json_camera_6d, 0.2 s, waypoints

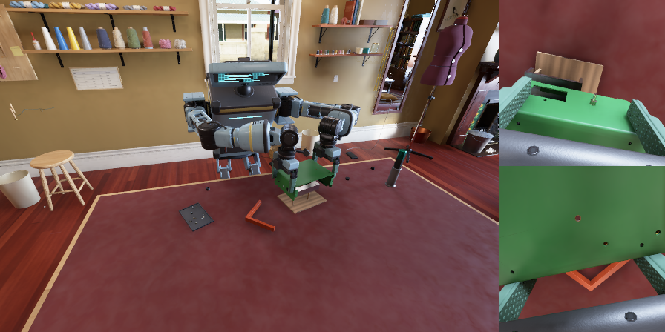R 136 68 930, -5 87 49, 45 46 -77, 110. L 336 13 1017, 4 84 54, 45 46 -76, 110. Base. Camera 688, 0 -86 -51
{"right": {"position": [0.136, 0.068, 0.930], "rotation": [0.892, -0.179, 0.415, 0.449, 0.458, -0.767], "gripper": 0.110}, "left": {"position": [0.336, 0.013, 1.017], "rotation": [0.890, -0.276, 0.362, 0.453, 0.461, -0.763], "gripper": 0.110}, "base": [0.000, 0.000, 0.000]}

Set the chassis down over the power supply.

{"right": {"position": [0.165, 0.056, 0.946], "rotation": [0.890, -0.198, 0.411, 0.455, 0.455, -0.765], "gripper": 0.110}, "left": {"position": [0.342, 0.007, 1.027], "rotation": [0.883, -0.267, 0.385, 0.468, 0.454, -0.758], "gripper": 0.110}, "base": [0.000, 0.000, 0.000]}
